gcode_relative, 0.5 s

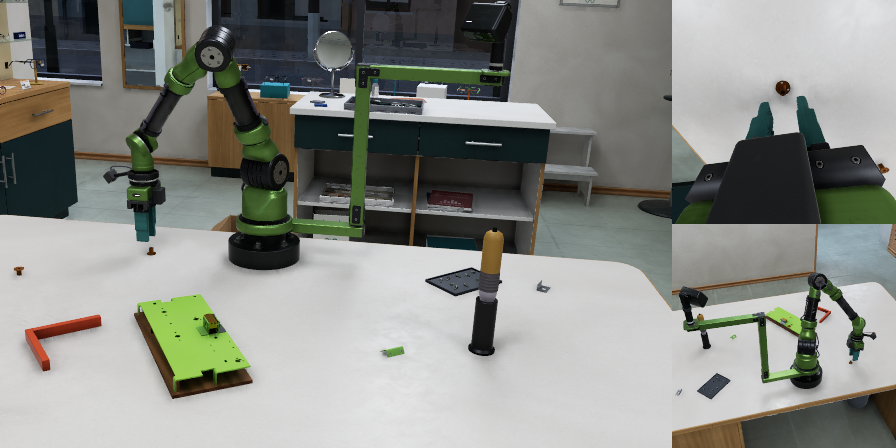R 36 -278 50, 0 0 -100, 100 1 0, 32. Camera 1586 345 612, -95 -10 -31, -12 99 4

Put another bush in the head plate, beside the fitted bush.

G91 G1 X0.4 Y0.0 Z-15.6
